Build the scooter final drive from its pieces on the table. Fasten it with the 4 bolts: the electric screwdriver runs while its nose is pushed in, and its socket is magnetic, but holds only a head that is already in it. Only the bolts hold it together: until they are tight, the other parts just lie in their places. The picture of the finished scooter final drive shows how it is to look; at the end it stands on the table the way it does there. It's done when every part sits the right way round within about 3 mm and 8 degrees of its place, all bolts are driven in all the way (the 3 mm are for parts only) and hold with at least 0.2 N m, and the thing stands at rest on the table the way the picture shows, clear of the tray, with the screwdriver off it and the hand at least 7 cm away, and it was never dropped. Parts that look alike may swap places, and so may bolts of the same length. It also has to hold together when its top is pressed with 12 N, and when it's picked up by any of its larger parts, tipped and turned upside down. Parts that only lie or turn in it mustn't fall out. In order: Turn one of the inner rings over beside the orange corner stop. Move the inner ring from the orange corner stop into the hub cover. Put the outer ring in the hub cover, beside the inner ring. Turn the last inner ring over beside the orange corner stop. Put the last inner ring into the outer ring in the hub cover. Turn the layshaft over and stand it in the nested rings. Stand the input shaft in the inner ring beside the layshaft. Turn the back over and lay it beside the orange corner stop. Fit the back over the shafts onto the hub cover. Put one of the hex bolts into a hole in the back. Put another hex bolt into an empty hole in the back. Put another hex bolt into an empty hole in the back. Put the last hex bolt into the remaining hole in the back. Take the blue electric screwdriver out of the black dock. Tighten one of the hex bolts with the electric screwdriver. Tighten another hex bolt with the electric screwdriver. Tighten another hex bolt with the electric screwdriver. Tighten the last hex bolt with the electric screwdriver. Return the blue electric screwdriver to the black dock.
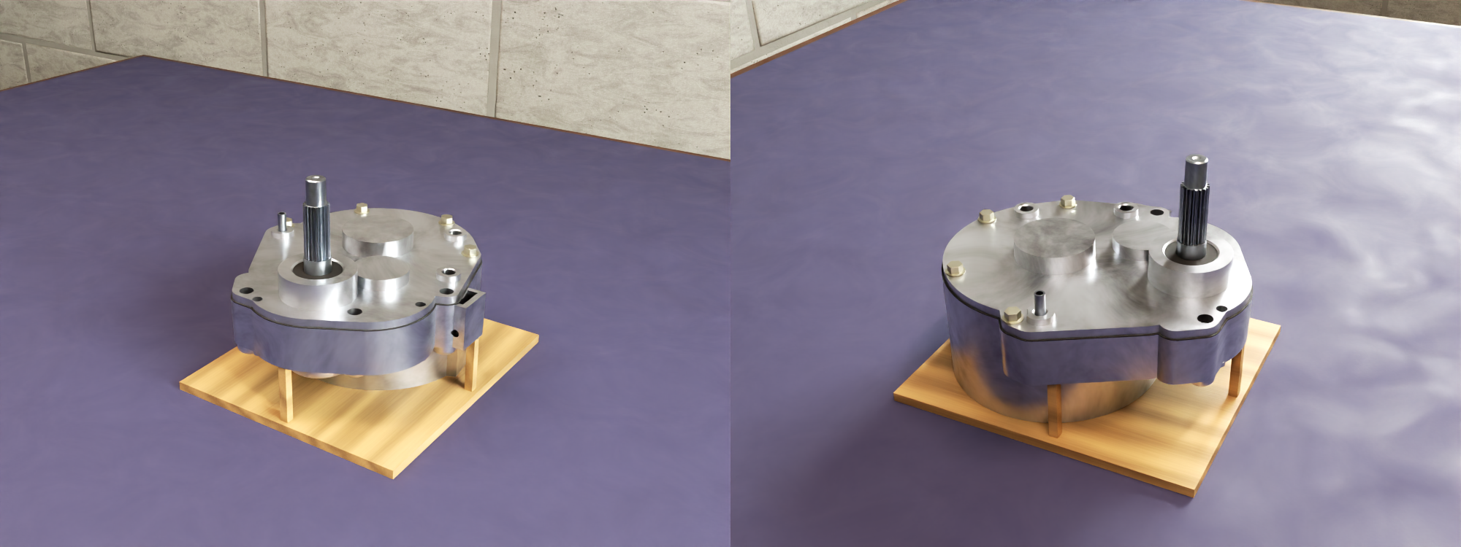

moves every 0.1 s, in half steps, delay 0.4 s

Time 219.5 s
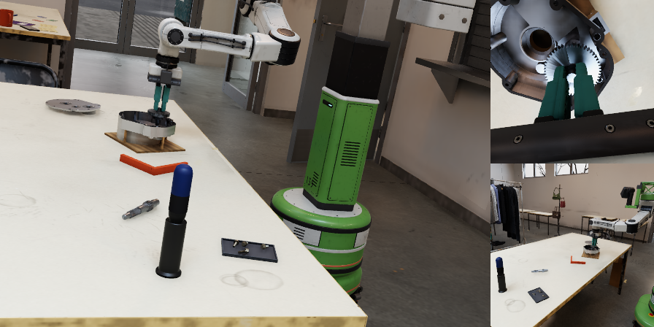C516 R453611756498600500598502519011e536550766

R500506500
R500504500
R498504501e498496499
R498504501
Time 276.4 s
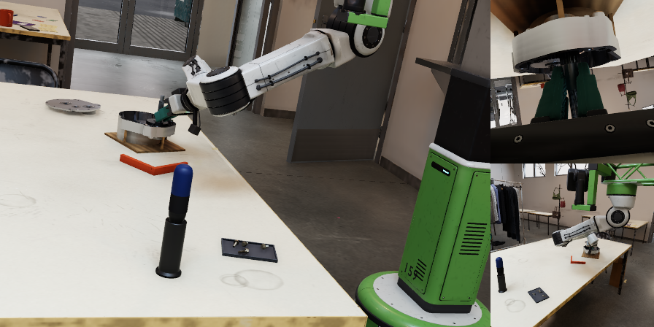C516 R455613744440557557431500427016e498566629

R500502500
R500502500
R500502500
hold
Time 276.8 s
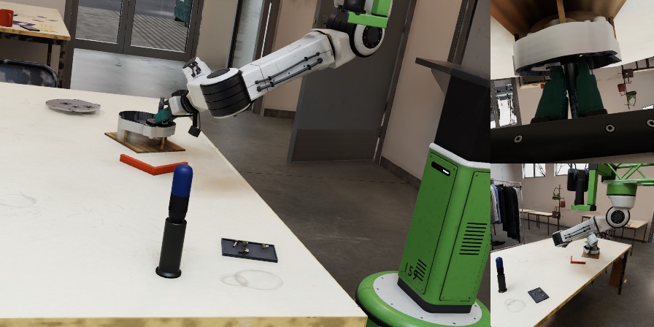C516 R455614744440556557431500427016e498566629

hold
hold
hold
hold
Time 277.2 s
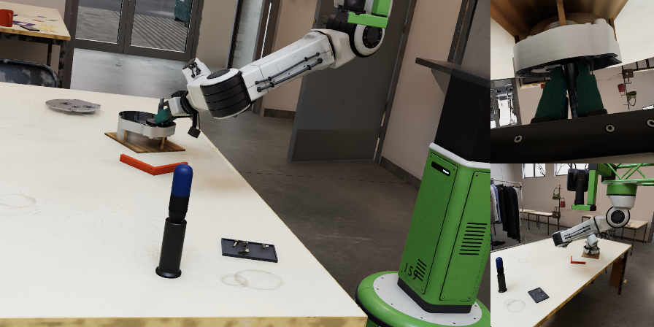C516 R455615744440556557431500427016e498567629

hold
R502500499499496498500
R502500499499490498500
R501500502500486500500
R501500502500486500500
R501500504500486500500
R501498504500486500500
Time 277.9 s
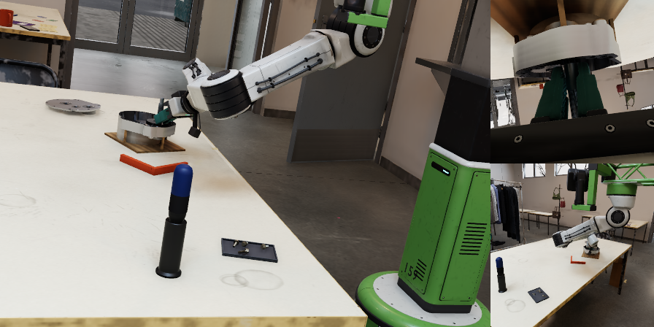C516 R455615744439557556433501426016e499567629

R501498504500484500500
R499498502500484500500
R501498502500486500500
R501498502500486500500
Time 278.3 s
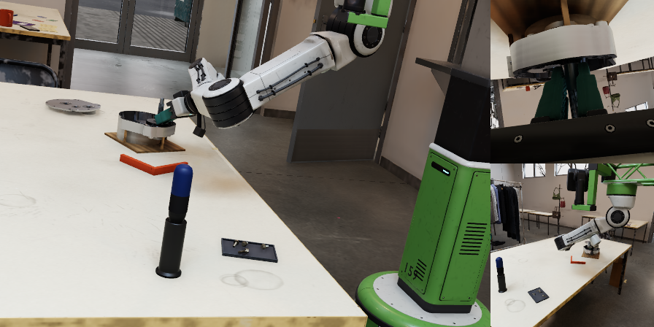C516 R455615745433557548442500419016e501574633

R501498502501484502500e502516522
R501498502501484502500
R501498502500486500500
R501498502500486500500
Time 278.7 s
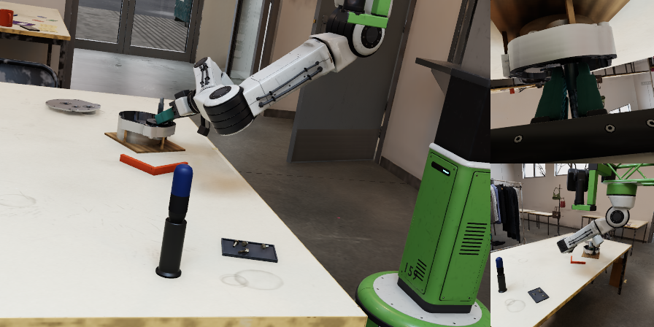C516 R455615745429557541450500413016e502577636

R501498502500484500500
R501500504500484500500
R501500502501488502500
hold
